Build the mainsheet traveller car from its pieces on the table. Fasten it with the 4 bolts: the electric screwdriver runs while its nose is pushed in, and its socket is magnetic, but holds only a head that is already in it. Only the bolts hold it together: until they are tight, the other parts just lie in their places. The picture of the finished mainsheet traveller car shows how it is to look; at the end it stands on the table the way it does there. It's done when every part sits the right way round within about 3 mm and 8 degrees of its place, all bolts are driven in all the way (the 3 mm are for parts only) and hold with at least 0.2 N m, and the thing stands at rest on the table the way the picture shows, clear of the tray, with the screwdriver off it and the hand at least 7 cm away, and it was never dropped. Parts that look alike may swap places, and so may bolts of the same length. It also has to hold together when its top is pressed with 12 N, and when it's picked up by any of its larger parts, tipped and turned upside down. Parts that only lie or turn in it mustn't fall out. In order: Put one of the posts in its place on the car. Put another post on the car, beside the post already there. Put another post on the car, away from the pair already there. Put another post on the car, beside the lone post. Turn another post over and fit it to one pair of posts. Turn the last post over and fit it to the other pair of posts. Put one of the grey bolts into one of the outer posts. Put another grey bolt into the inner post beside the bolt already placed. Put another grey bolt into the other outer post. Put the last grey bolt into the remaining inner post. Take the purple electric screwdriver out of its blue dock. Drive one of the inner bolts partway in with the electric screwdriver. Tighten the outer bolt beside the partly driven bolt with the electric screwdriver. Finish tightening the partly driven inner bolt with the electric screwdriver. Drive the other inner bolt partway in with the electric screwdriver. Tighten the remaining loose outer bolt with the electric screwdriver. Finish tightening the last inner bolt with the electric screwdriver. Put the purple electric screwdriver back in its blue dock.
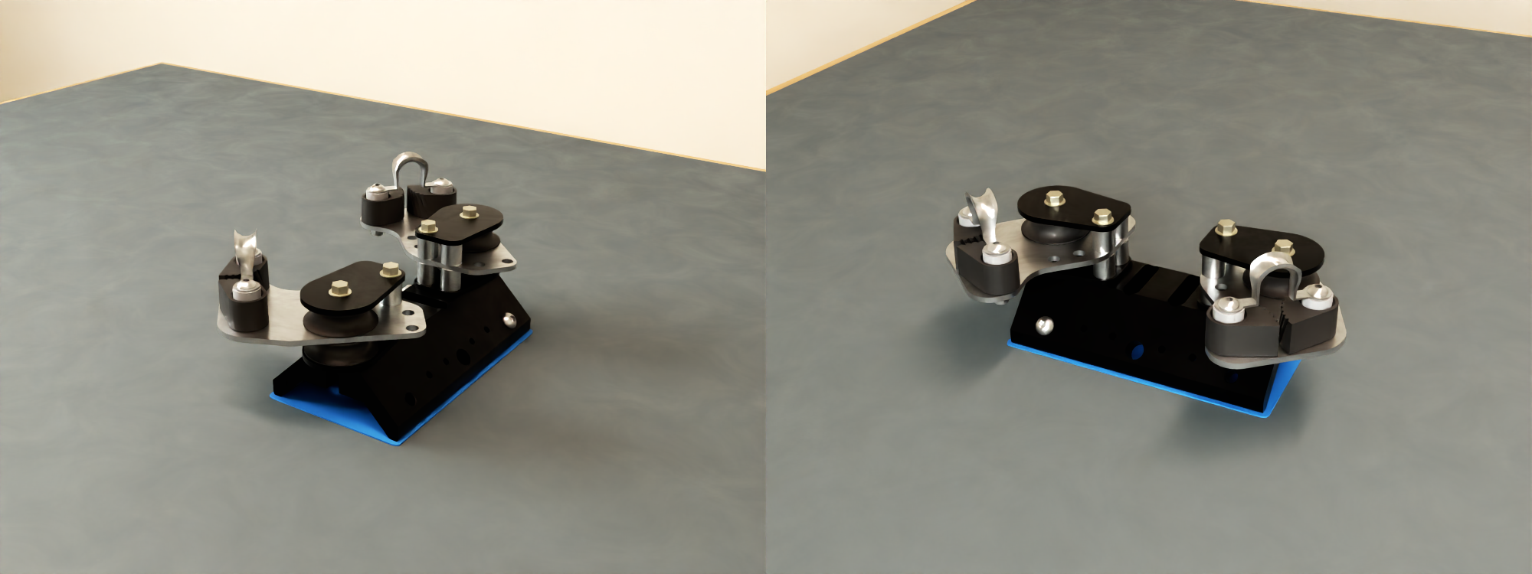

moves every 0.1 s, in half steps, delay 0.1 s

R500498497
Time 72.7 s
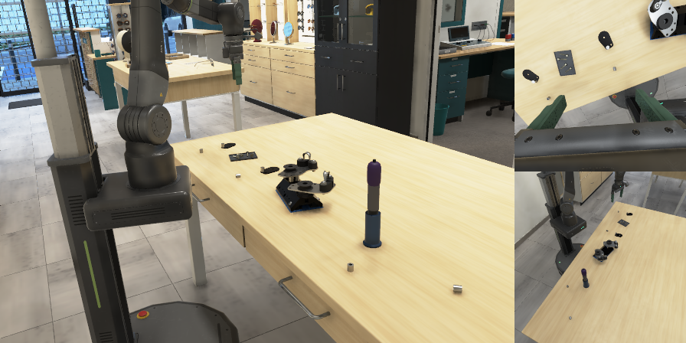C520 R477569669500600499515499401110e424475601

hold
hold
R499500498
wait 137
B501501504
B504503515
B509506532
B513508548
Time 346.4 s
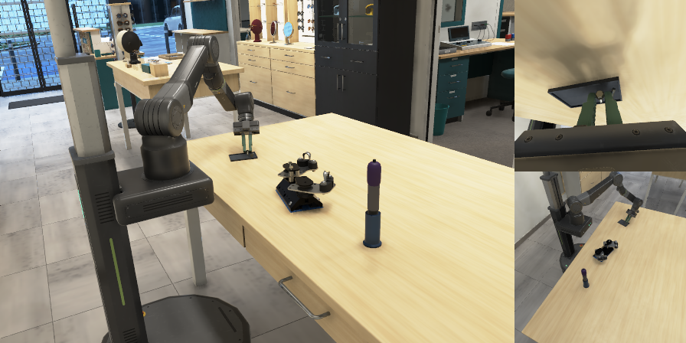C520 R479649713500580440600500501013e446537688

R508434465517502499500
R515432445522504498500
R522436428524504498500
R527444422524502498500
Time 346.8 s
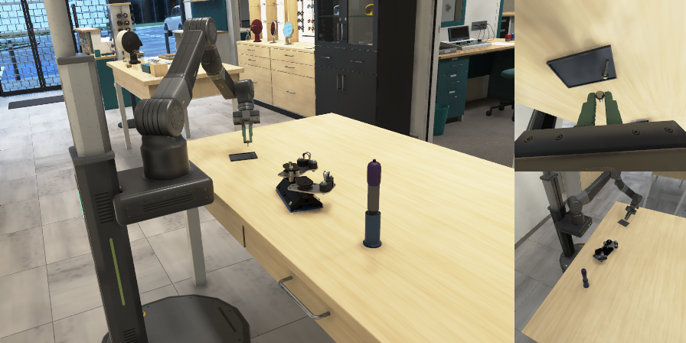C520 R482635704500588452600499499013e447515675

R531454417524502498500
R530460412525502496500
R531464411525502496500
R531468411524502498500
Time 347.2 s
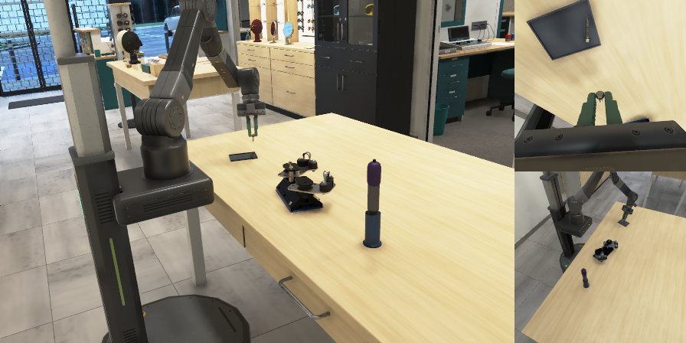C520 R489626686501595470600498497013e450497655

R533474410524502498500
R531476408523502497500
R530476407523502497500
R530478407523502497500
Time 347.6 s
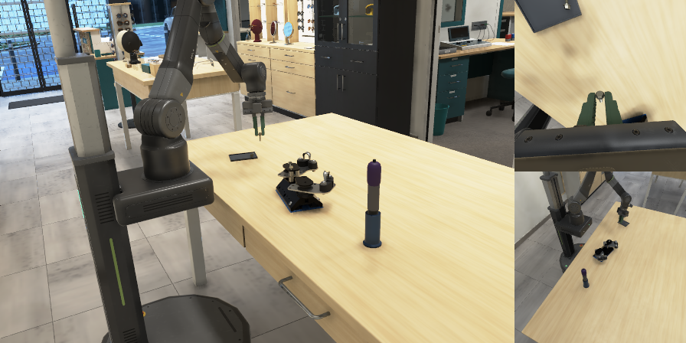C520 R496620666502599489600497495013e452487636

R529480405523504497500
R527484406523504497500
R529488405523502497500
R531490401522502498500
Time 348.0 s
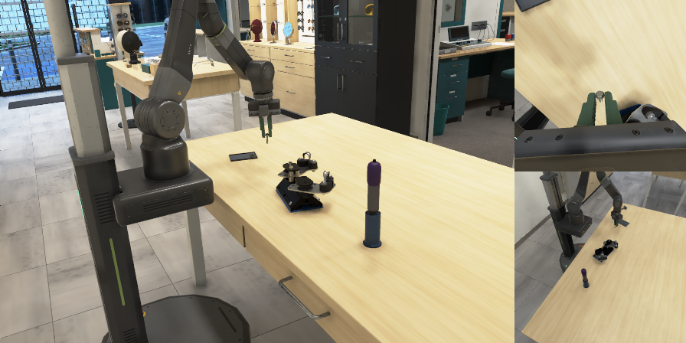C520 R502617648504600505600497492013e453482623

R531488401522502498500
R533488404523502497500
R532490405523502497500
R530492407523502497500
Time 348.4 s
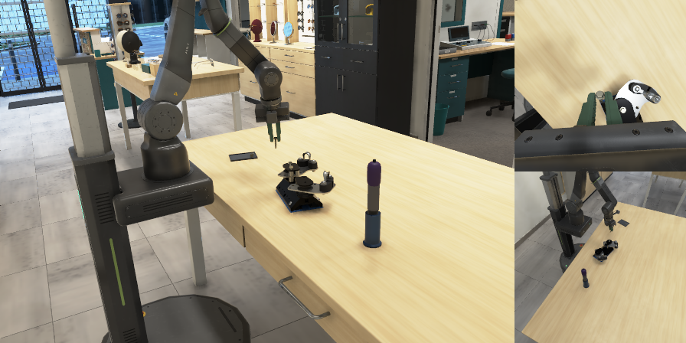C520 R510614624506596526599497489013e457479605

R533496407524502498500
R535500406524502498500
R535502406524502498500
R532504405526502497500
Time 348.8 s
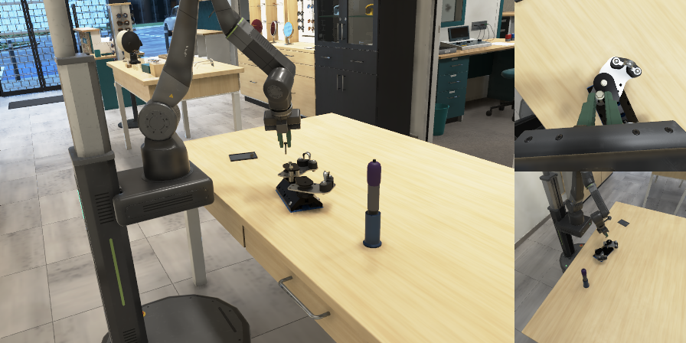C520 R518614603508590543599498487013e466483590

R531508404526502497500
R531512404527502496500
R526518415527502496500
R521522430526502497500
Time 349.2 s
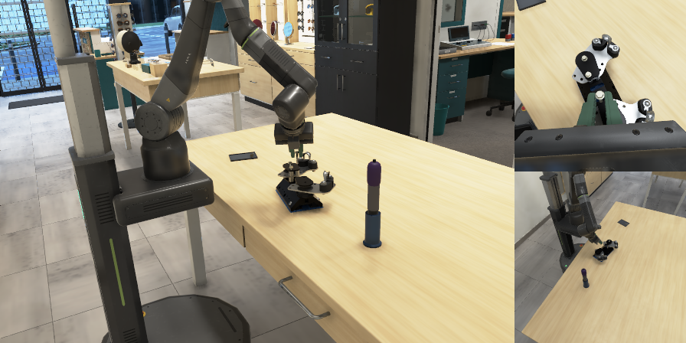C520 R524615585510580559599498485013e475489576

R513526456519502498500
R507528479512502498500
R502524496
R500520500
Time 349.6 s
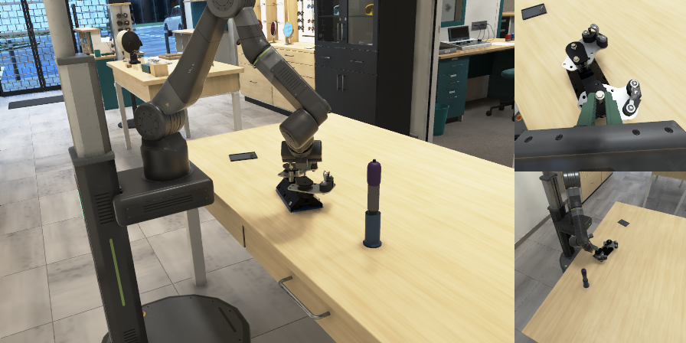C520 R528621574512570570599499484013e484499562

R498512501
hold
hold
hold
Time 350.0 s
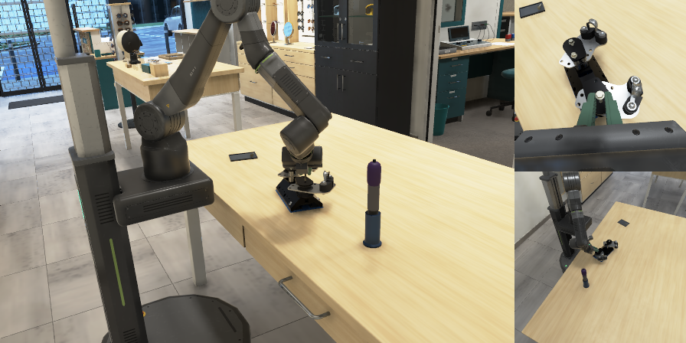C520 R528624574512570571599499483013e486501561

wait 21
R497504505
R496508508
R497508505
R497504503
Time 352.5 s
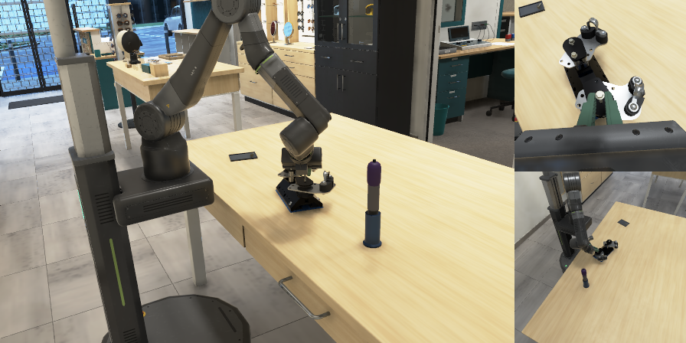C520 R528626575512570571599499484013e487501561

R497502503
R497500503
R496500501
R497500500
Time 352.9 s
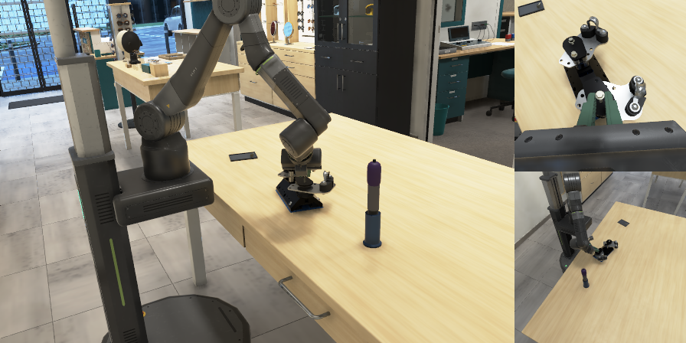C520 R528626575512570570599499483013e487501561

R500500500
R503498500
R500498503
R498498504
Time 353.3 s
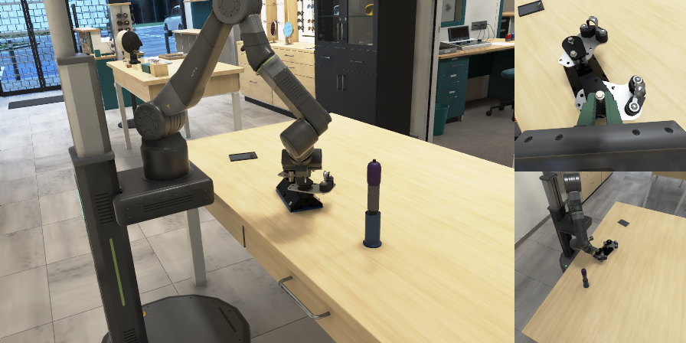C520 R528626575512570571599500484013e487502561

R495498504
hold
R497500500
hold
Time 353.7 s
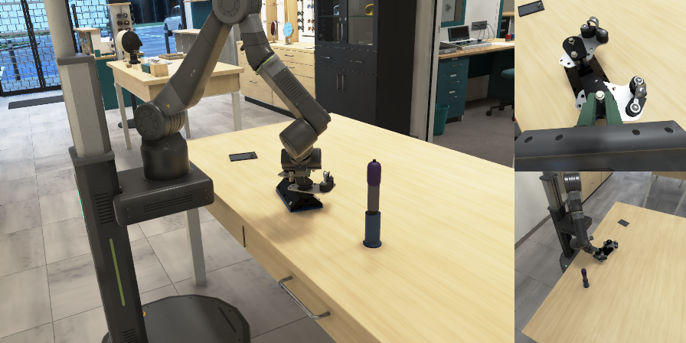C520 R528626575512570570599499483013e487501561

R499500498
hold
R501500502
hold
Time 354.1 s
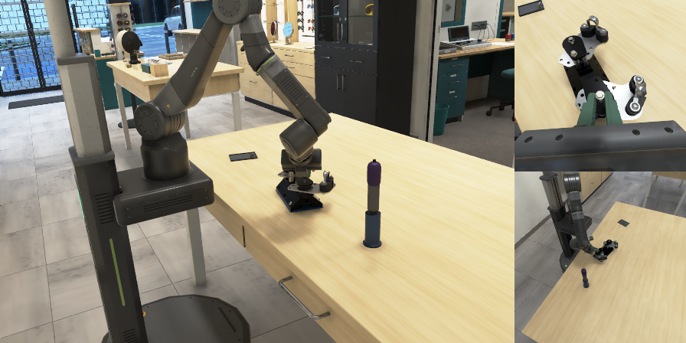C520 R528627575512570571599499483013e487502561

hold
R497498503
hold
hold
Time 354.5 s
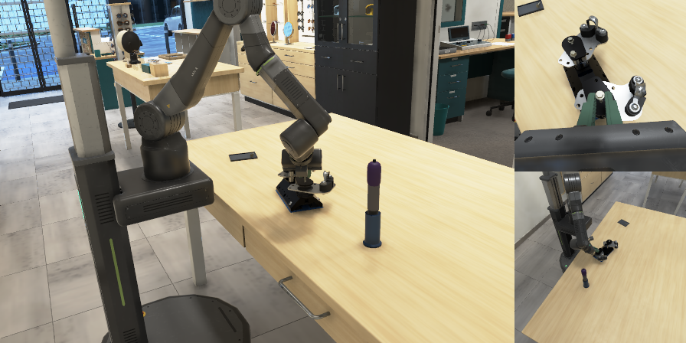C520 R528627575512570570599499483013e487502561

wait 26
R497500500
hold
hold
R498500501
hold
R498500501
R499500498
hold
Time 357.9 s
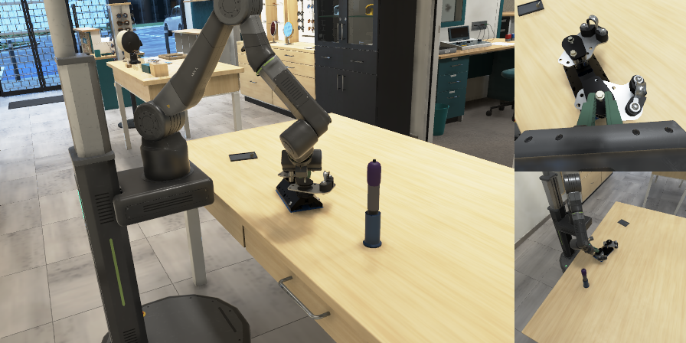C520 R528627575512570571599499483013e488502561

R497500500
R497502503
R498502501
R498502501
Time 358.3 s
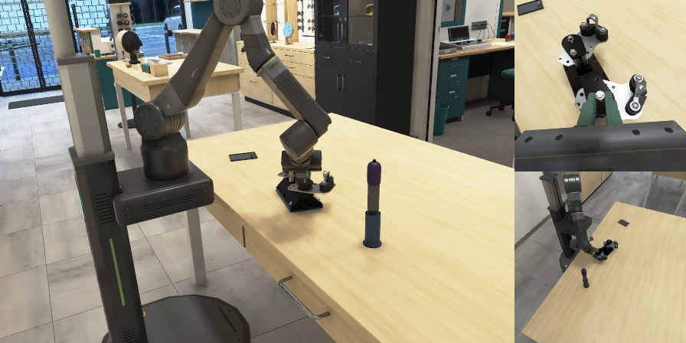C520 R528627575512570571599499483013e488502560

R498502501
R498504501
R498506501
R498508501
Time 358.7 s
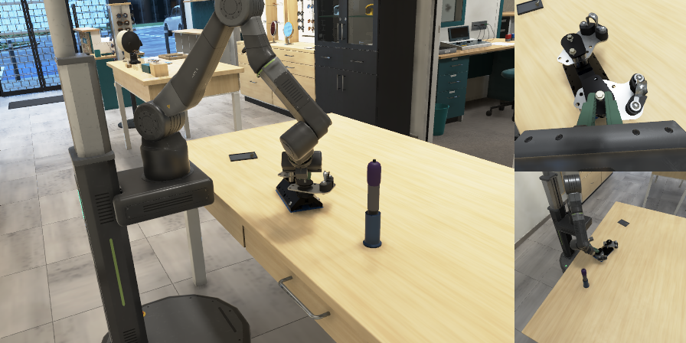C520 R528629575512570571599499484013e489503560

R498506501
R497504503
R497504503
hold
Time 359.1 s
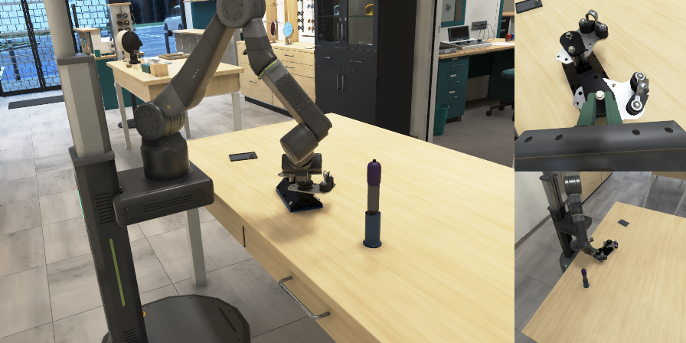C520 R528630575512570571599499483013e490504560

R498502501
hold
hold
hold
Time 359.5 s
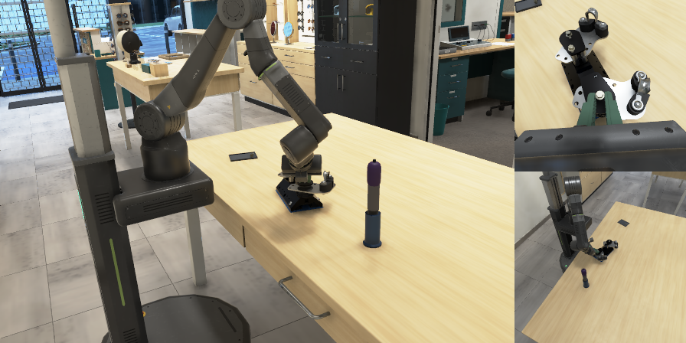C520 R528631575512570570599499483013e490505560

hold
hold
hold
R498498501500500500515
R498498501500500500511
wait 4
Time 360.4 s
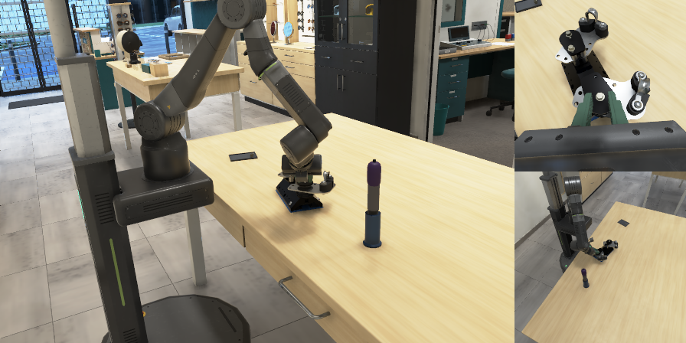C520 R528631575512570570599500483024e490504560

hold
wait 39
R498490501
R497478503
R493464516
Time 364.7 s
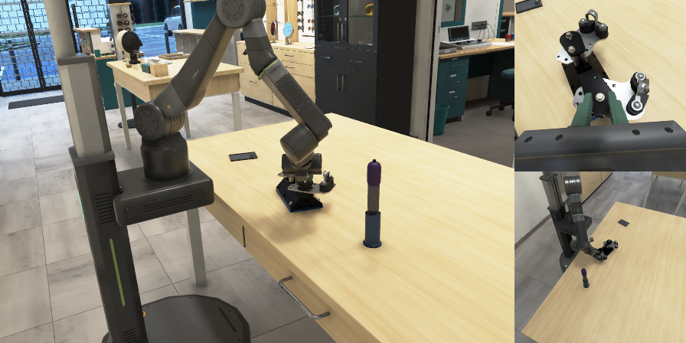C520 R528628575512570570599499483024e488503560

R488456533
R481460559
R474470582
R467480596
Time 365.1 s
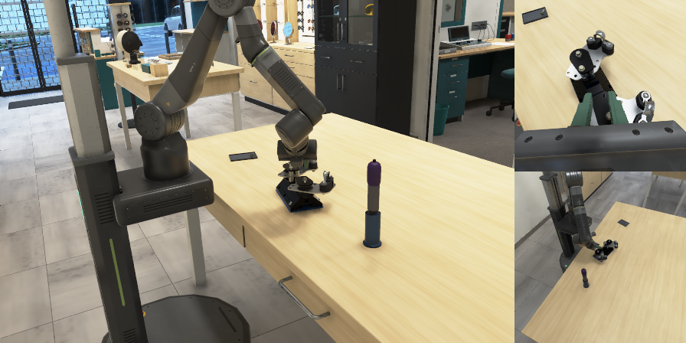C520 R524621587512570570599499483024e482495569

R464488598500500500495
R465494600
R466496599498500501500
R466498599498500501505
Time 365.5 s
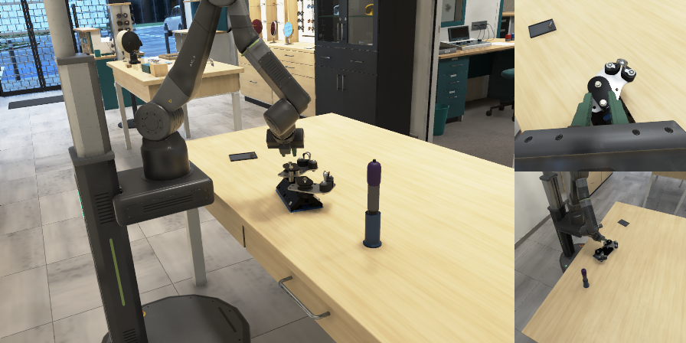C520 R517619609512571570599500483019e478490582

R464498598
R462500600
R464502603
R467504603500500500500
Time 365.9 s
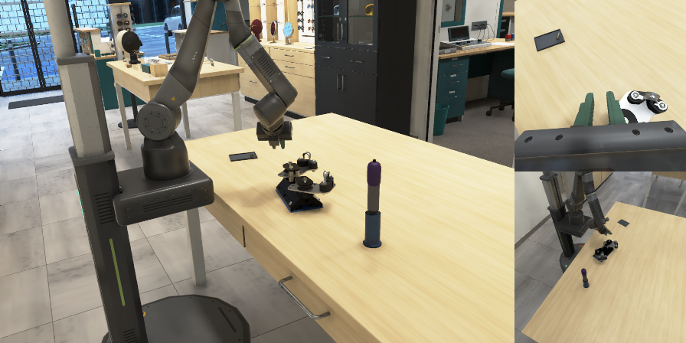C520 R509619631512571569599500483019e475487595

R468504600
R466506599
R466508599500500500500
R466512599
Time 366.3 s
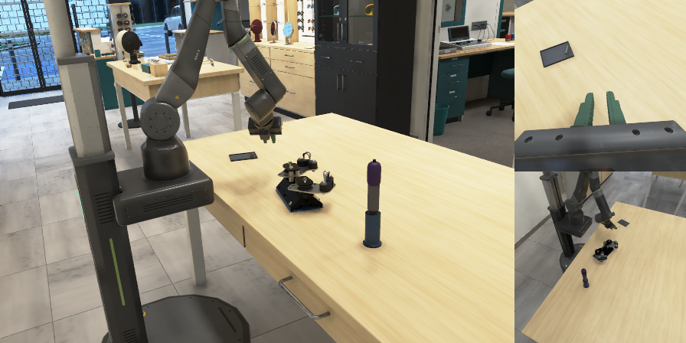C520 R502621653512571569599500483019e473487609

R466514599500500500500
R468516600
R469520599
R471522598
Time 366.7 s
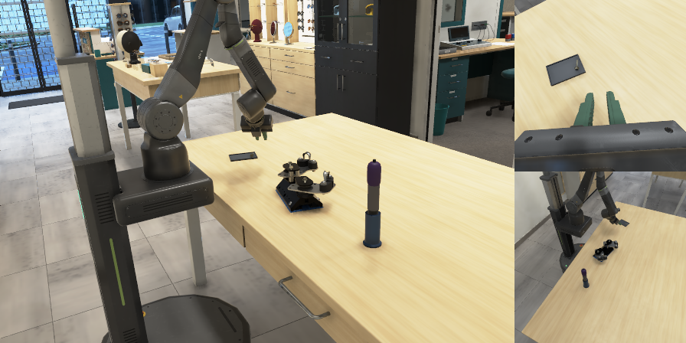C520 R494625675512572568598500483019e471490624

R469524596500500500500
R468530595
R469538589
R474548582500500500500
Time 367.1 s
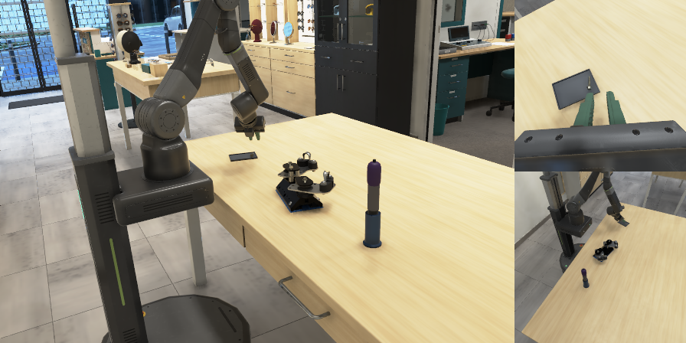C520 R487632696512572568598500482019e471497640

R479554573
R484554551
R491550527
R499536511
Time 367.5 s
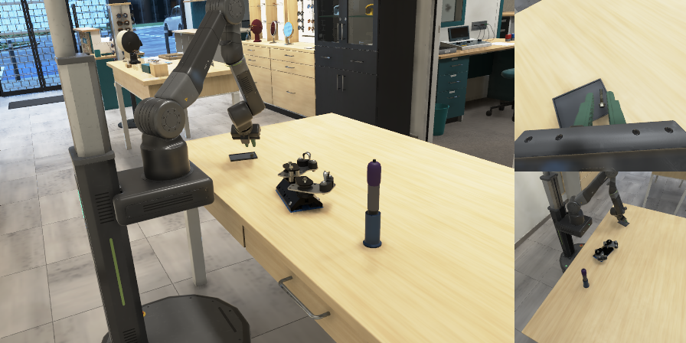C520 R484644708512573568598500482019e474508652

R501524502
R500510497
hold
hold
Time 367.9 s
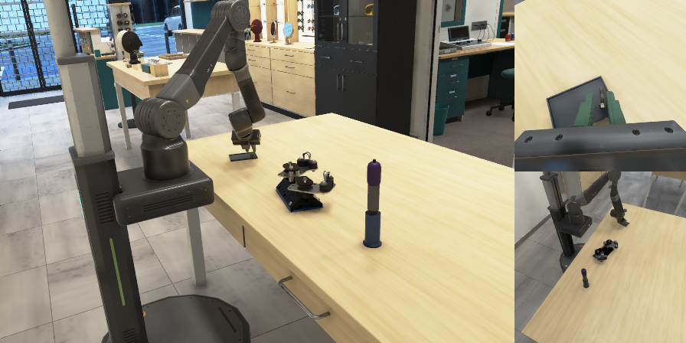C520 R484647708512572568598500483019e477512654

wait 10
R500500497
R500504497500498500500
R500508497
R500510497
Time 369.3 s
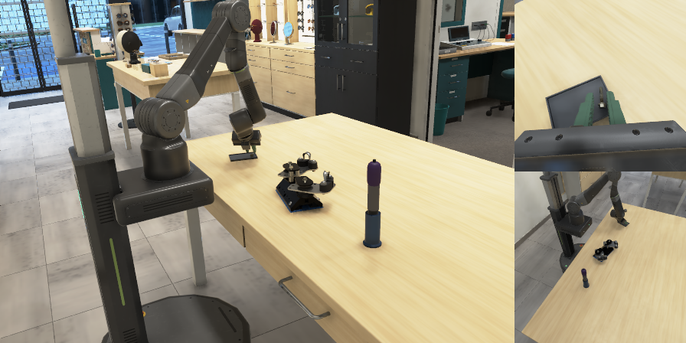C520 R484649708511572568599500483019e477513655

R500512497
R500512497
R500512497
hold
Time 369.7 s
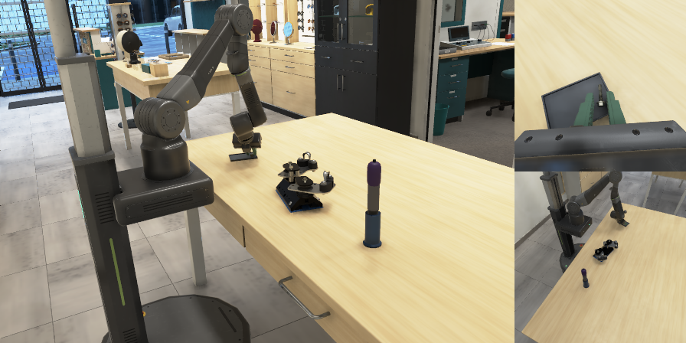C520 R484652708512572568599500483019e479515656

hold
R499498498500500500481
hold
hold
hold
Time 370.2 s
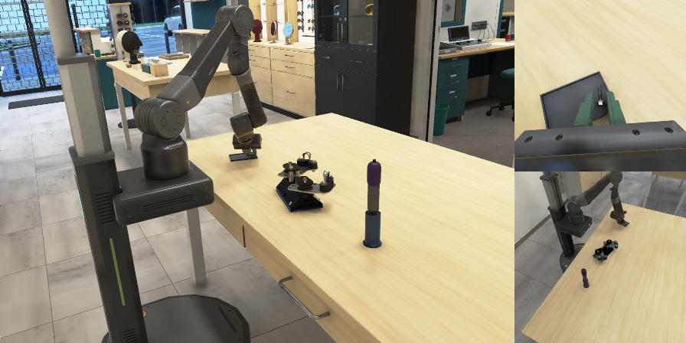C520 R484652708511573568599500483014e479516656

hold
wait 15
R500492500
R500482500
R500466497498500501500
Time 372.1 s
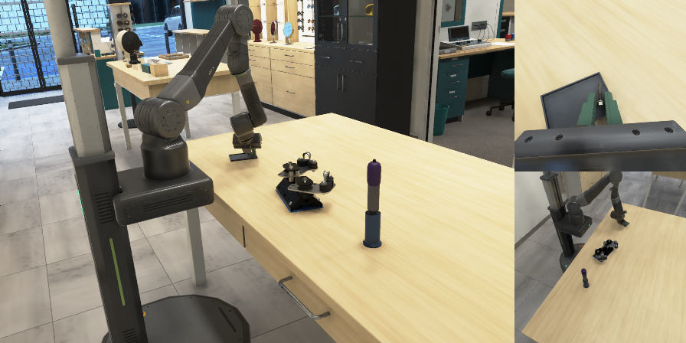C520 R484650708511572568599500484013e478514655

R501452492494500502500
R503446482490502503500
R507448471487504506500
R510454464485504507500
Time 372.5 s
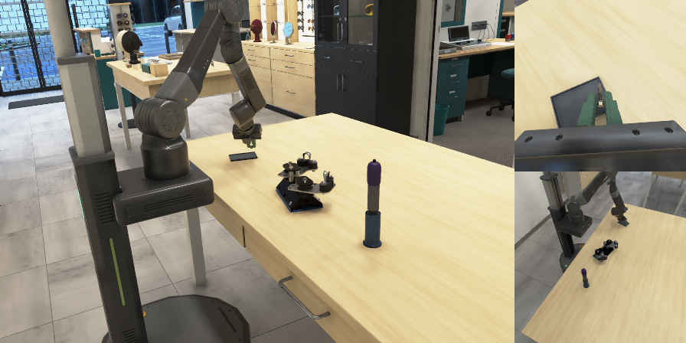C520 R485639705510577563598502482013e469502649

R514460463485504504500
R514464460485504504500
R515466455484506505500
R521466443479506506500
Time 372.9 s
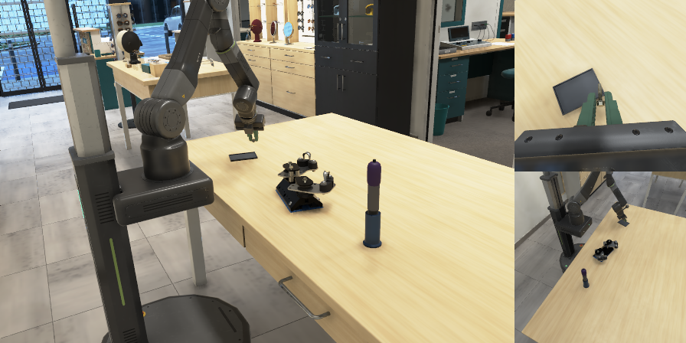C520 R489631696508584554598504479013e459493643

R525464429476506509500
R529464415475508510500
R535464406472508510500
R536466397470508511500
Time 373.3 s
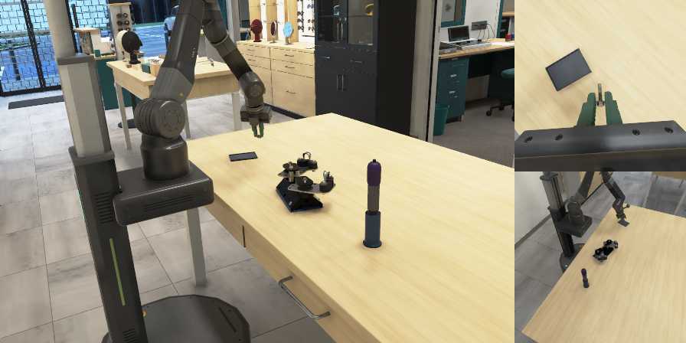C520 R494624681504592540596507474013e455488636

R536470394469508512500
R534474396469508512500
R534478396468506511500
R535482393469506509500
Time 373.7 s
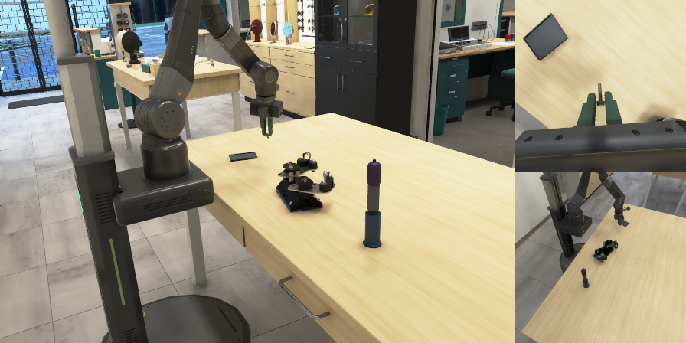C520 R503617656497599515594508467013e456483625

R536488392470508511500
R537490393469508512500
R537490393469508512500
R537490393469508512500
